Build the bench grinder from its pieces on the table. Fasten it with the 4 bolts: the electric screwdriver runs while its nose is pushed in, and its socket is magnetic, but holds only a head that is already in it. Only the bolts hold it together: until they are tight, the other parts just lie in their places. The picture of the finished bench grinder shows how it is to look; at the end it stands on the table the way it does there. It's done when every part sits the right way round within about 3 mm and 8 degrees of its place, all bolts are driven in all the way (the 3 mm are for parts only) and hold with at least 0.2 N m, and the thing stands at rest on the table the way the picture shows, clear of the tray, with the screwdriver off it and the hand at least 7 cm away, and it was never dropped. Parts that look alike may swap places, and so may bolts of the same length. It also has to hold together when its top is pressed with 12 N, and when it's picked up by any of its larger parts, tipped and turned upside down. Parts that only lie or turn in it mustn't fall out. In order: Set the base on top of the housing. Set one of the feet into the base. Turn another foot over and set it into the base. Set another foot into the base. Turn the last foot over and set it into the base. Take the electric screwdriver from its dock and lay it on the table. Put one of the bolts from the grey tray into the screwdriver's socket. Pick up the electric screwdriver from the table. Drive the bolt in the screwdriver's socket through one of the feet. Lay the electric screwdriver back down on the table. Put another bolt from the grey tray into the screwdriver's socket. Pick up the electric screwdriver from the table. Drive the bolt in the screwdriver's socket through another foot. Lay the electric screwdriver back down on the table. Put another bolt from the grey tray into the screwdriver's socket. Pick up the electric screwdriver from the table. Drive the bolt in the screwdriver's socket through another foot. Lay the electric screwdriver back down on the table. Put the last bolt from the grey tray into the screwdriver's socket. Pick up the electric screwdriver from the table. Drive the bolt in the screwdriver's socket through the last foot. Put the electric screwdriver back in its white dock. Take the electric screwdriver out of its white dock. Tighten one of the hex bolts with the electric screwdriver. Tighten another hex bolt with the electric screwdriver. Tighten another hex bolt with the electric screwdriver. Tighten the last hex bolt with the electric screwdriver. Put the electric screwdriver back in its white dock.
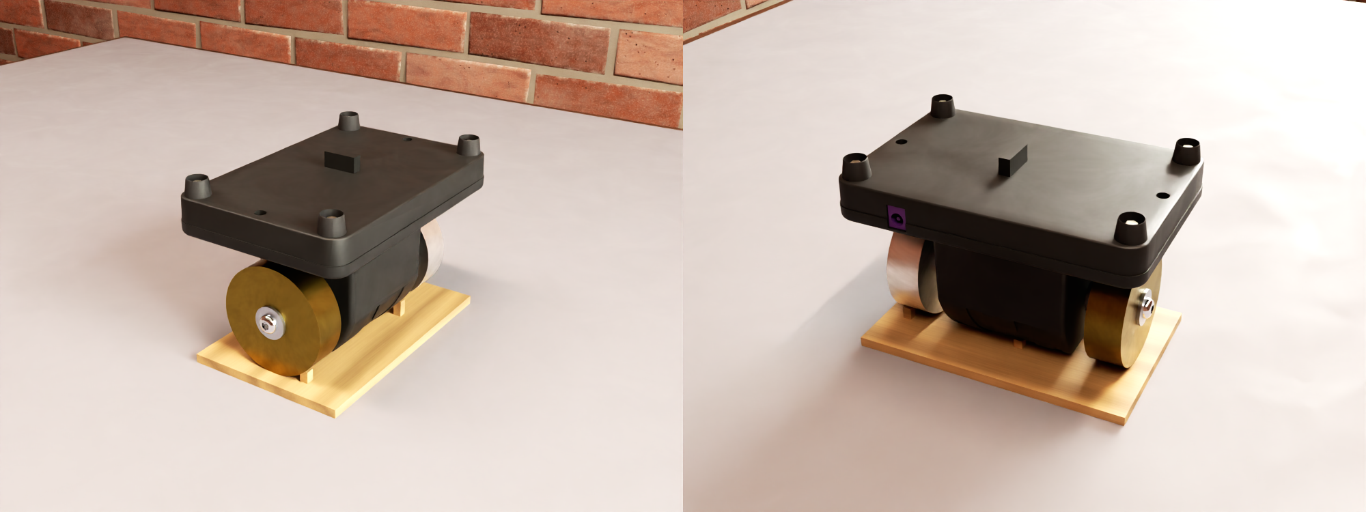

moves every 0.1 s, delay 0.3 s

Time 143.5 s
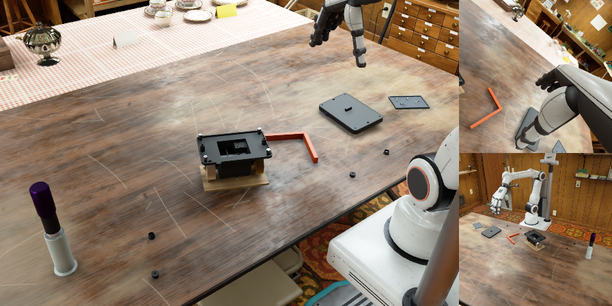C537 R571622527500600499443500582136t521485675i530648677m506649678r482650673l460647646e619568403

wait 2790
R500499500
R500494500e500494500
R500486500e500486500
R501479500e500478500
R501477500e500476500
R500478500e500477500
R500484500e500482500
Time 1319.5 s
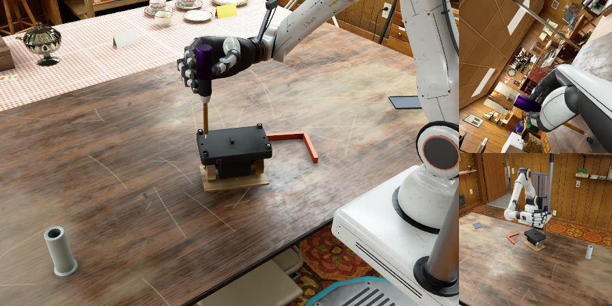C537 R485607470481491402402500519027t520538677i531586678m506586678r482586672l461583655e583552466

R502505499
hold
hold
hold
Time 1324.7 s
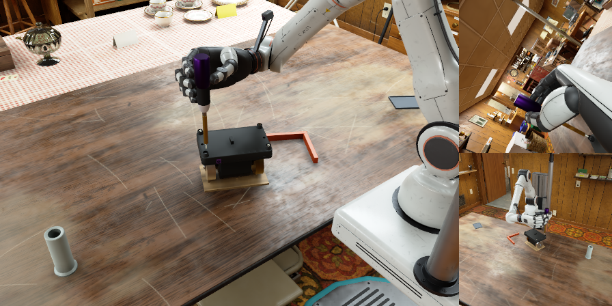C537 R485611468483488402402500517027t521538677i530587678m506586678r482585672l461583655e580554468

Rr501495498
hold
hold
Rr501496499
hold
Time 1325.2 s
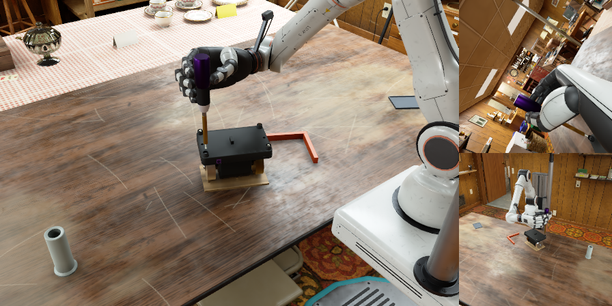C537 R485611468483488402402500517027t521538677i530587678m506586678r482585672l461583655e580554468

R501499500499500500500
R501501500
R501503500499500500500
R502505499498500499500
R502505499
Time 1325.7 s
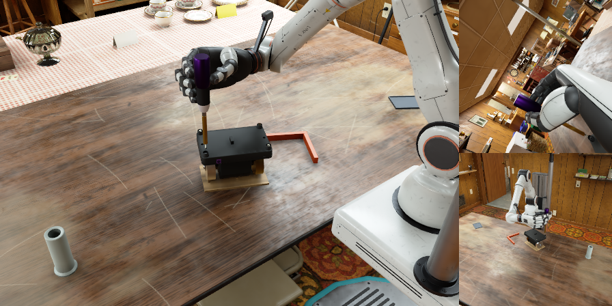C537 R485611468483487402402501517027t521538677i530587678m506586678r483585672l461583655e579554468

R502504500
R501501500
hold
hold
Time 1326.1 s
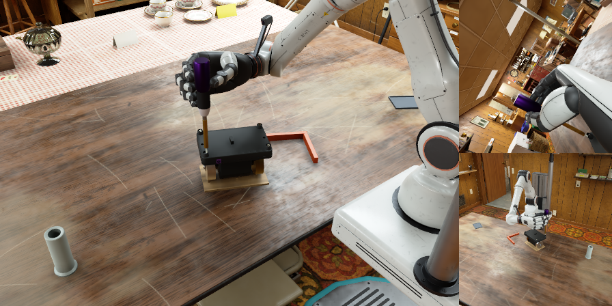C537 R485614468482485403402502517027t521538677i530587678m506586678r483585672l461583655e578556469

hold
hold
hold
hold
hold
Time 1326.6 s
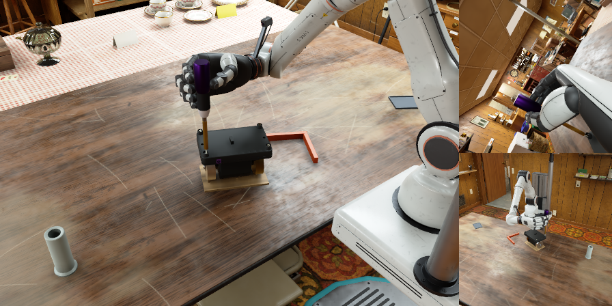C537 R485615468482486403402502517027t521538677i530587678m506586678r483585672l461583655e578556469

hold
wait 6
Rr500495498
hold
hold
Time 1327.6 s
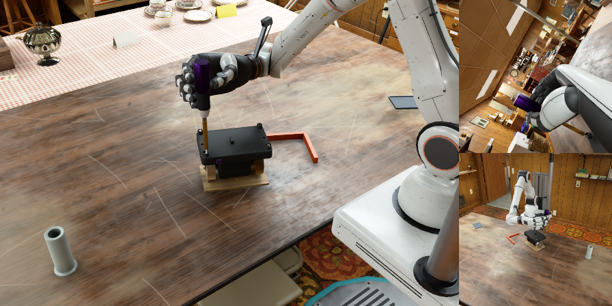C537 R485614468482486403402502517027t521538677i530587678m506586678r483585672l461583655e578556469

hold
hold
hold
hold
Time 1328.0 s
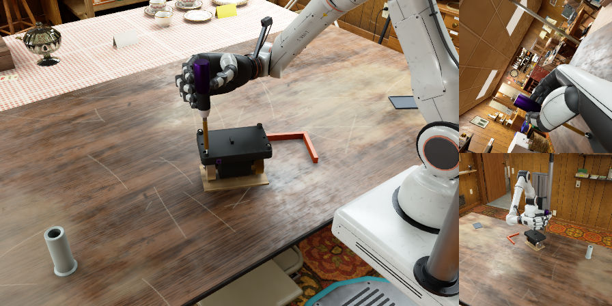C537 R485614468482486403402502517027t521538677i530587678m506586678r482585672l461583655e578556469

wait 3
Rr500496499
hold
hold
Rr501495498
hold
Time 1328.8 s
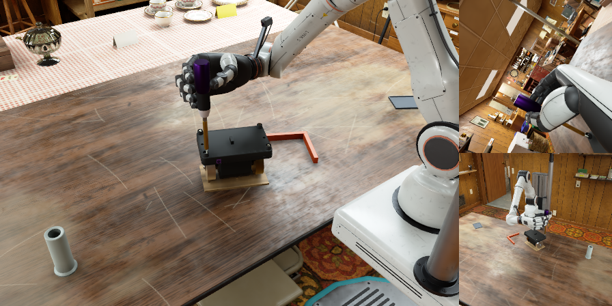C537 R485614468482486403402502517027t521538677i530587678m506586678r482585672l461583655e578556469

hold
hold
Rr500496498
hold
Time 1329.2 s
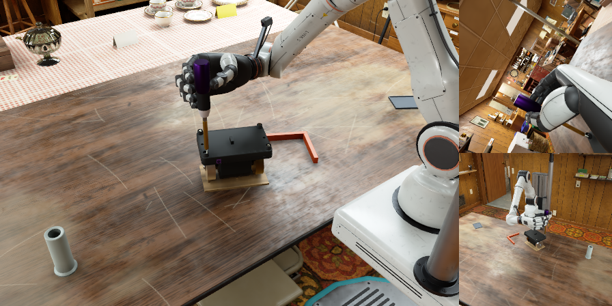C537 R485614468482486403402502517027t521538677i530587678m506586678r482585672l461583655e578556469

R501499500
R499499501r501497499
R499500501
R500502500
R501502499
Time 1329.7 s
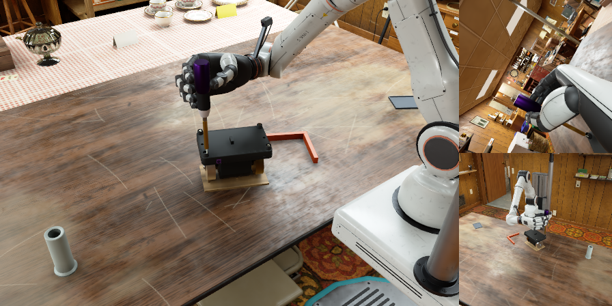C537 R484615469482486403402502517027t521538677i530587678m506586678r482585672l461583655e578556469

hold
hold
hold
hold
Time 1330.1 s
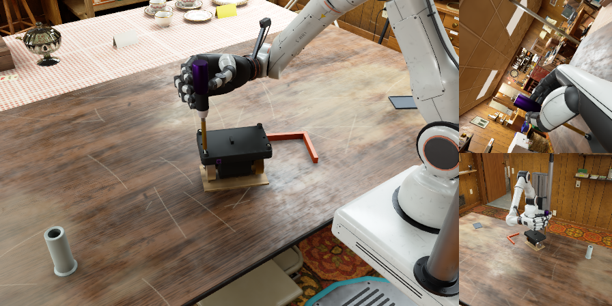C537 R484615469482485403402502517027t521538677i530587678m506586678r483585672l461583655e577557470

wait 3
R502498499
R502497500
R502497500
hold
hold
R501498499
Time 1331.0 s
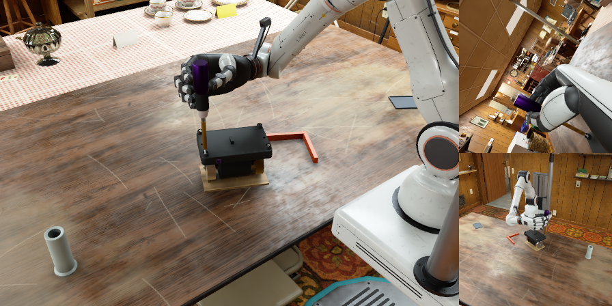C537 R484615469482486403402502517027t521538677i530587678m506586678r483585672l461583655e578556470

hold
hold
hold
hold
hold
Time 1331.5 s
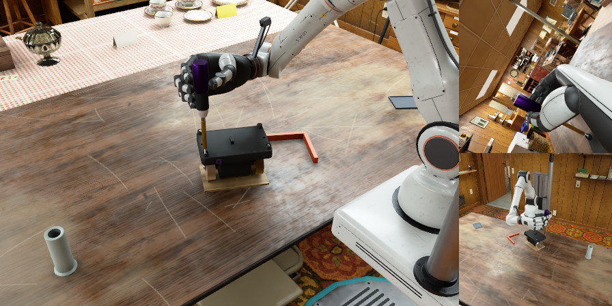C537 R484615469482486403402502517027t521538677i530587678m506586678r483585672l461583655e578556470

Rr500497499
hold
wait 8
Rt503536488
hold
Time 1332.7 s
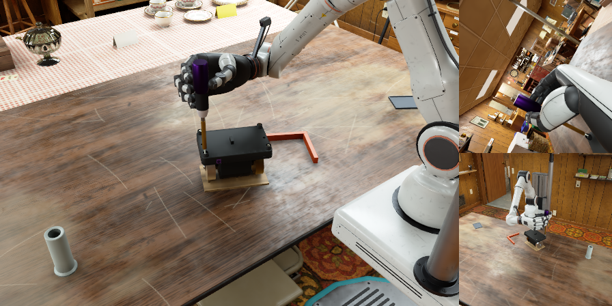C537 R484615469482486403402502517027t521538677i530587678m506586678r483585672l461583655e578556470

hold
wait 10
R502499499
R503501499
R502503499
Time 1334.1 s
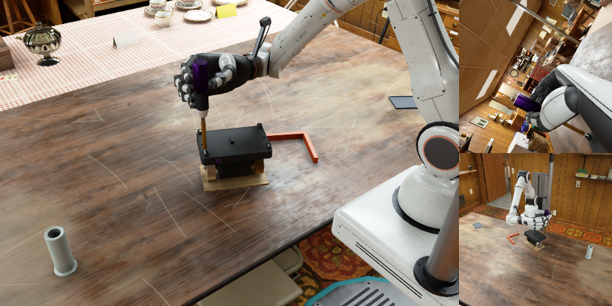C537 R484615469482486403402502517027t521538677i530587678m506586678r483585672l461583655e578556470

hold
hold
hold
hold
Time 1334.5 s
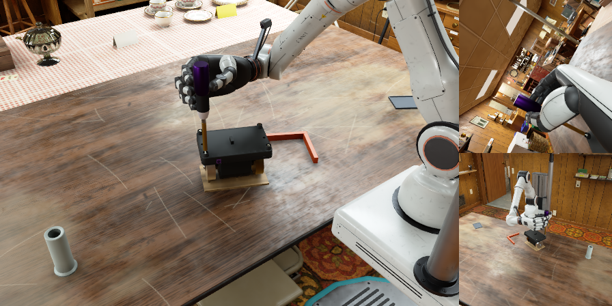C537 R484616469482486403402502518027t521538677i530587678m506586678r483585672l461583655e577557470

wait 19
Rt504536488
hold
Rm500488494
hold
hold
hold
hold
